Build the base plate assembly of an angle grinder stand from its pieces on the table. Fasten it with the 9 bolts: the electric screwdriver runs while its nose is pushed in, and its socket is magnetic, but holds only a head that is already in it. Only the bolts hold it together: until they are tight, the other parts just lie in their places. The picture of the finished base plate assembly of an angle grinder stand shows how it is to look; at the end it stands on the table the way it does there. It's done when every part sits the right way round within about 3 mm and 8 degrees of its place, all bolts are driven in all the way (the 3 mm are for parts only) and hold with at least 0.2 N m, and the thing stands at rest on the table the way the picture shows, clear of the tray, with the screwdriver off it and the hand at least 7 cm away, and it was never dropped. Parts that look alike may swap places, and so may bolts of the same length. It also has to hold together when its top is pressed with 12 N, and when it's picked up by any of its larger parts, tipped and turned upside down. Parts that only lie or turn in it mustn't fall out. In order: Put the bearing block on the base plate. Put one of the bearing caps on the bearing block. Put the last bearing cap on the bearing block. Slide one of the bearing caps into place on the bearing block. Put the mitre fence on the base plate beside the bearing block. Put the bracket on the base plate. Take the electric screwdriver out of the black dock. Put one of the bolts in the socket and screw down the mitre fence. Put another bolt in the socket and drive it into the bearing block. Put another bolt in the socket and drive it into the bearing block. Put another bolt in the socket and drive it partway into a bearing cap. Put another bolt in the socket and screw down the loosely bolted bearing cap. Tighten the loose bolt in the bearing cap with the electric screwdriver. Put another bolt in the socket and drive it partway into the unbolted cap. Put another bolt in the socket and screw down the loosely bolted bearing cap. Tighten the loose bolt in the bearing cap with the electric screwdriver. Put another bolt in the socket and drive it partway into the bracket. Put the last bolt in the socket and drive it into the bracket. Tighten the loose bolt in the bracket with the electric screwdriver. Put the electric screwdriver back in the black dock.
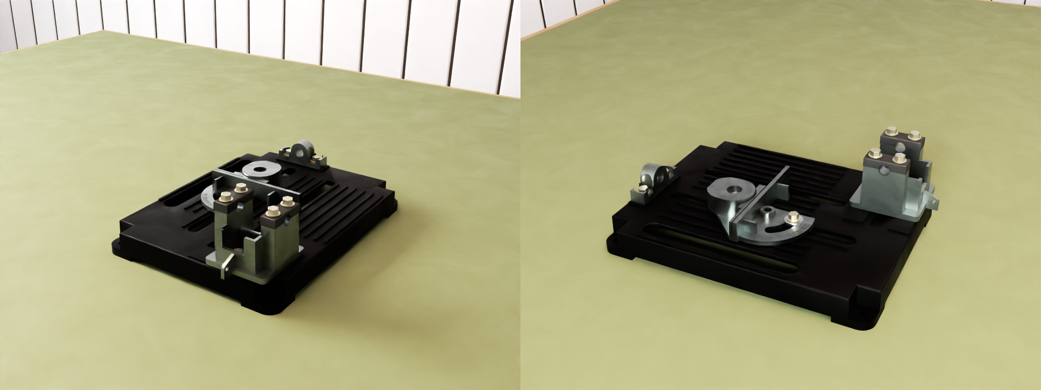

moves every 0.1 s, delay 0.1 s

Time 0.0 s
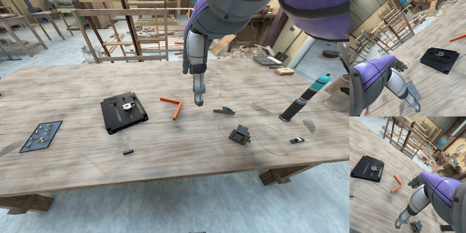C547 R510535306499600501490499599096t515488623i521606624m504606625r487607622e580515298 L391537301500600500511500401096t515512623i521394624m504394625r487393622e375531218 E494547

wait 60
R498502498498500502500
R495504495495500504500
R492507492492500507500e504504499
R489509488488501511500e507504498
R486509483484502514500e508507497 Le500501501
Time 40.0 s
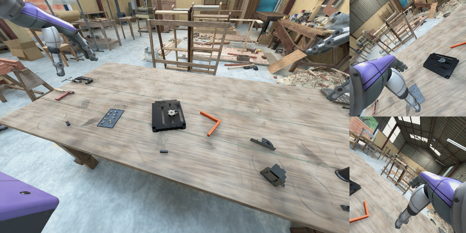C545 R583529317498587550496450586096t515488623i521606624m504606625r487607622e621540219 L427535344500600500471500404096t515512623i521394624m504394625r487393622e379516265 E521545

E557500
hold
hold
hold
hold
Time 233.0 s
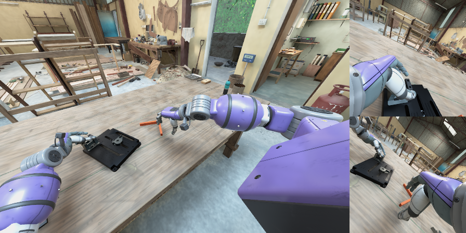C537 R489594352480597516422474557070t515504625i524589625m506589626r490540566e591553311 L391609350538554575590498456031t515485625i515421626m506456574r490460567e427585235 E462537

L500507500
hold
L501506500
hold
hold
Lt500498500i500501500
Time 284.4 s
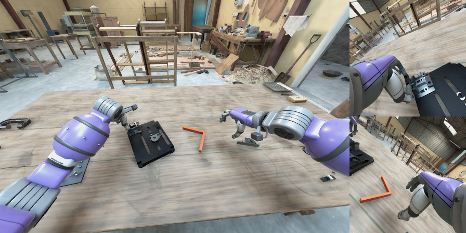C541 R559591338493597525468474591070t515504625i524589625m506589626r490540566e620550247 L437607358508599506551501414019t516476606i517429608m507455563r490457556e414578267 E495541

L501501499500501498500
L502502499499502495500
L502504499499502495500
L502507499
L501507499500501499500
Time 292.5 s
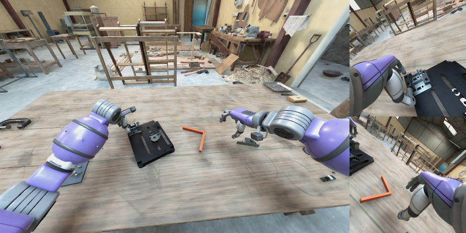C541 R559591338493597525468474591070t515504625i524589625m506589626r490540566e620550247 L438610358514599505548497413028t516483607i516423607m507457574r490460566e414580266 E495541

L499482501
L500480501
L501481500
L500488500
L500495500
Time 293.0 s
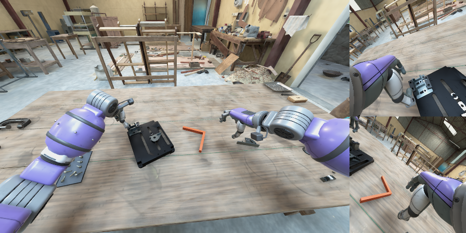C541 R559591338493597525468474591070t515504625i524589625m506589626r490540566e620550247 L438600358514599505549497413028t516483607i516423607m507457574r490460566e413576268 E495541

hold
L500500500
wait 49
L501500500
L507502502499503502500
L514504504499506505500
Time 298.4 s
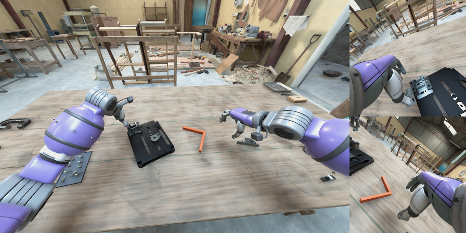C541 R559591338493597525468474591070t515504625i524589625m506589626r490540566e620550247 L438599358514599505549497413028t516483607i516423607m507457574r490460566e413576269 E495541

L522506506498509508500
L526506507498511509500
L522506506498509508500
L516505503499507506500
L508503501
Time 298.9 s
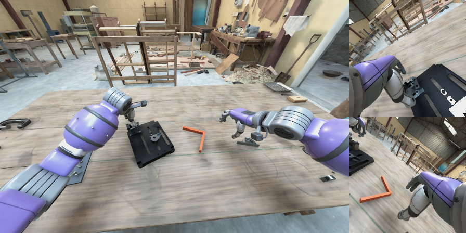C541 R559591338493597525468474591070t515504625i524589625m506589626r490540566e620550247 L448602361502600500535500406028t516483607i516423607m507457574r490460566e419575274 E495541

hold
hold
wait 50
L500501500
L500507501500501500500
L500512501
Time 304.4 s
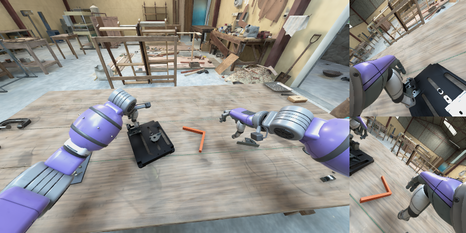C541 R559591338493597525468474591070t515504625i524589625m506589626r490540566e620550247 L450603361499600500532500405028t516483607i516423607m507457574r490460566e420575275 E495541

L499514501
L499513501
L499508500
hold
hold
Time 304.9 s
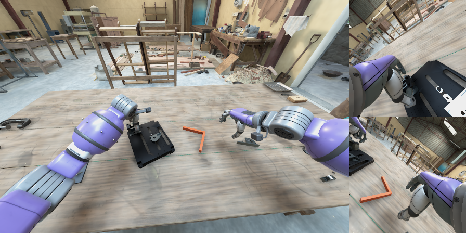C541 R559591338493597525468474591070t515504625i524589625m506589626r490540566e620550247 L450609361499600500531500405028t516483607i516423607m507457574r490460566e421577273 E495541

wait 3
L500502500500500499500
L501504500
hold
L500502499
L499502499
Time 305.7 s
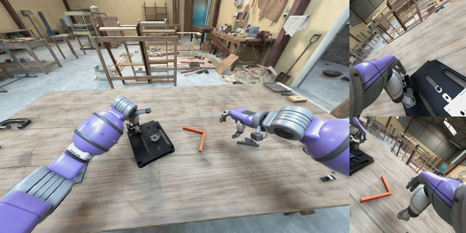C541 R559591338493597525468474591070t515504625i524589625m506589626r490540566e620550247 L450610361500600500531500405028t516483607i516423607m507457574r490460566e421577273 E495541

hold
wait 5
Lt500497499i500503500
Lt500498500i500502500
Lt501496499i501504499m500500498r500500498
Lt501494499i501506498m500500497r500500497
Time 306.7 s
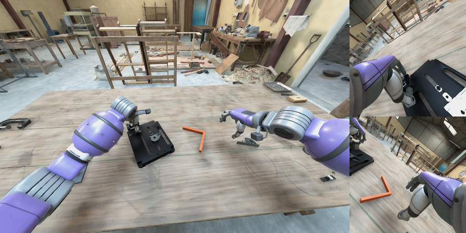C541 R559591338493597525468474591070t515504625i524589625m506589626r490540566e620550247 L450611361500600500531500405026t516481606i516425607m507457574r490460566e421577273 E495541

Lt501494499i501506499m500500497r500500497
Lt500495499m500500497r500500497
Lm500500497r500500497
Lt500495499i500505499m500500497
L500501500m500500497r500499497
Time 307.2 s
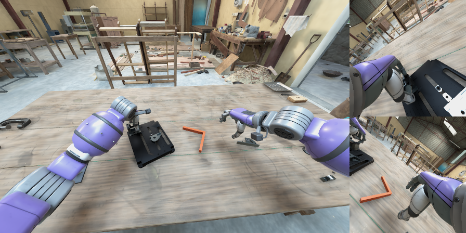C541 R559591338493597525468474591070t515504625i524589625m506589626r490540566e620550247 L450610361500600500531500405019t516477606i517429607m507457569r490459561e421577273 E495541

Lt501494499i501506499m500500497
Lm500500497r500499497
Lr500499498
Lm500499498
Lr500499499
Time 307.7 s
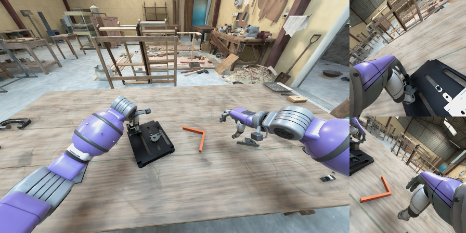C541 R559591338493597525468474591070t515504625i524589625m506589626r490540566e620550247 L450610361500600500531500405019t517477606i517429607m507457564r490458557e421577273 E495541

Lm500499499
Lm500499499
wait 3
L501498500
L501495500
L500492500i501506498
L500492500t500493498
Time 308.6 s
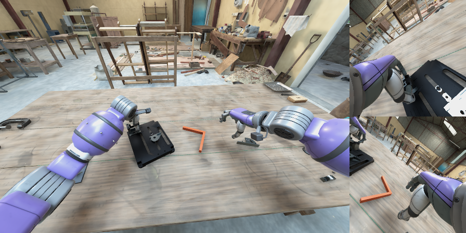C541 R559591338493597525468474591070t515504625i524589625m506589626r490540566e620550247 L450609361500600500531500405020t517477607i517429607m507455563r490457556e421577273 E495541

L500494500
hold
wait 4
Li501507498
hold
hold
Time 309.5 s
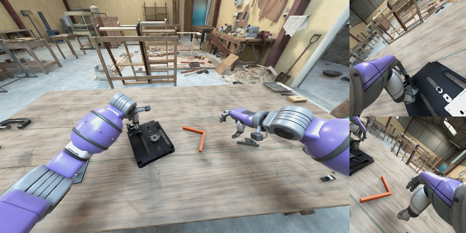C541 R559591338493597525468474591070t515504625i524589625m506589626r490540566e620550247 L450607361500600500531500405019t517477607i517430607m507455563r490457556e420576273 E495541

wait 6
L500500501500499500500t501493498
L499500502500496498500
L497500503501493496500
L495501503502491495500e499501499
L494501503502490494500
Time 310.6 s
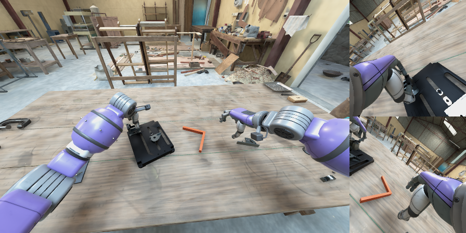C541 R559591338493597525468474591070t515504625i524589625m506589626r490540566e620550247 L449607362503600501536500407019t517477607i517430608m507455563r490457556e421576274 E495541

L495501503502491495500
L497503502501494497500
L498505501
L499505501500499500500
hold
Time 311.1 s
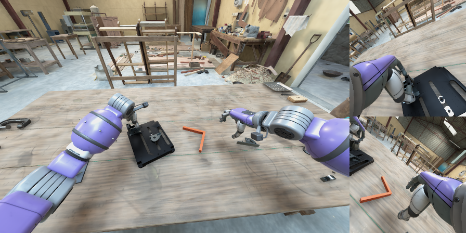C541 R559591338493597525468474591070t515504625i524589625m506589626r490540566e620550247 L448608363510599504548499412019t517477607i517430608m507455563r490457556e421577273 E495541

Lt500493498
hold
hold
hold
hold
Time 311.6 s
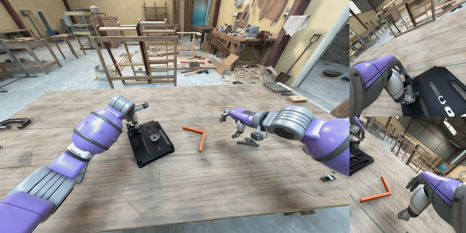C541 R559591338493597525468474591070t515504625i524589625m506589626r490540566e620550247 L448609363510599504548499412019t517477607i517430608m507455563r490457556e422577273 E495541

hold
hold
hold
hold
hold
hold
hold
hold
hold
hold
hold
hold
hold
hold
hold
hold
hold
hold
hold
hold
hold
hold
hold
hold
Li501507497
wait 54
L500502499
L500503499
hold
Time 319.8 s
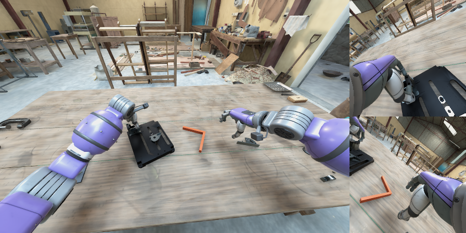C541 R559591338493597525468474591070t515504625i524589625m506589626r490540566e620550247 L448610363510599504548499412019t517477607i517430607m507455563r490457556e422578273 E495541

L500501500
hold
hold
hold
Lt500495499i500505498
Lt500498500i500502500
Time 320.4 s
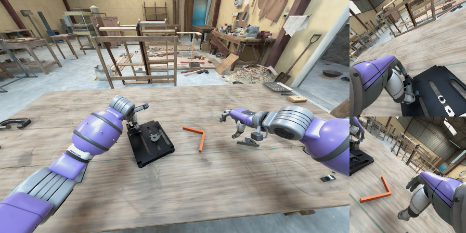C541 R559591338493597525468474591070t515504625i524589625m506589626r490540566e620550247 L448610363510599504548499412020t517477607i517430607m507455563r490457556e422578273 E495541

Lt500501500i500499500
Li500498500
Lt500502500i500497500
Lt500502500i500498500
Lt500503500i500498500m500501503r500501502
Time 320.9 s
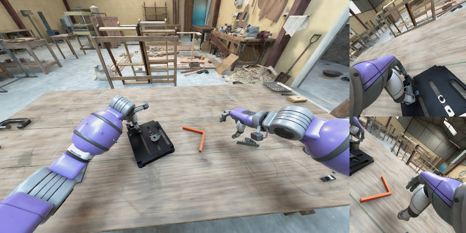C541 R559591338493597525468474591070t515504625i524589625m506589626r490540566e620550247 L448610363510599504548499412022t517478607i517428607m507455563r490457556e422578273 E495541

Lt499504499i499497500m500501506r500501505
Li499497500r500501505
Lm500500506r500501506
Lm500500506r500501505
Lr500501504
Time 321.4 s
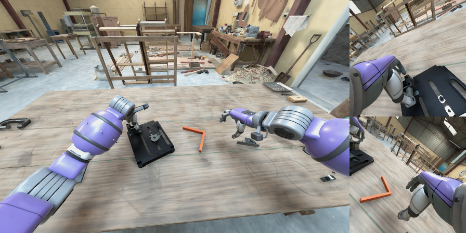C541 R559591338493597525468474591070t515504625i524589625m506589626r490540566e620550247 L448610363510599504548499412027t516482606i516424607m507456569r490459562e422578273 E495541

hold
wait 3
Lt500501500i500499500
L500496500
L500491501i500499500m500501501
L500486501
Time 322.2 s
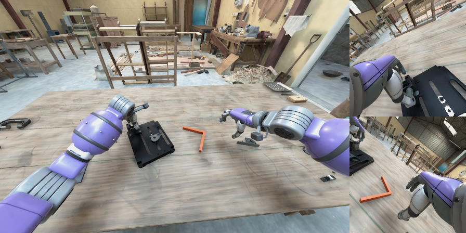C541 R559591338493597525468474591070t515504625i524589625m506589626r490540566e620550247 L448609363510599504548499412028t516483607i516423607m507456574r490460566e422578273 E495541

L500482500
L500480499
L500480499
L500486500
hold
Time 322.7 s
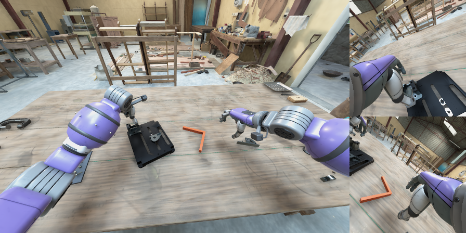C541 R559591338493597525468474591070t515504625i524589625m506589626r490540566e620550247 L448599363510599504548499412028t516483607i516423607m507457575r490460566e421575275 E495541

hold
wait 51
B500499500
B500496500
B500491500
B500487500
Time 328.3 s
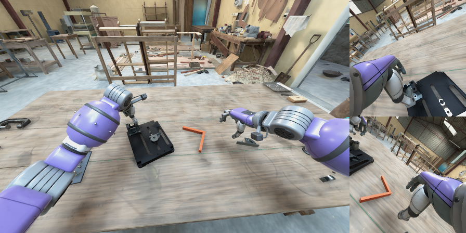C541 R560591338493597525468474591070t515504625i524589625m506589626r490540566e620550247 L448599363510599504548499412028t516483607i516423607m507457575r490460566e421574276 E495541

B500483500
B499480499
B499477499
B500473500
B500470500
